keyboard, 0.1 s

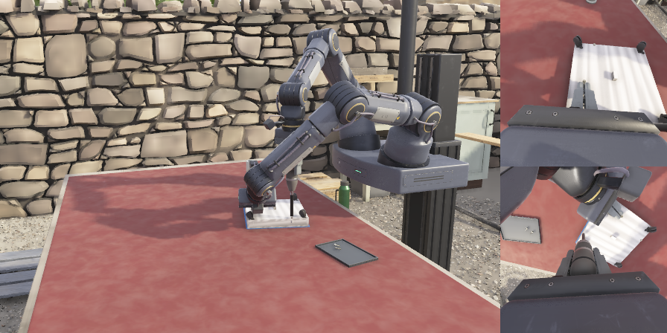R 122 346 1388, -1 100 -1, -63 1 78, 36. L 10 488 1435, -5 63 77, 100 1 6, 2. Base. Camera 531, 0 24 97, 100 2 0

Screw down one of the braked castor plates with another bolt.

R> r8 x36 L> x2
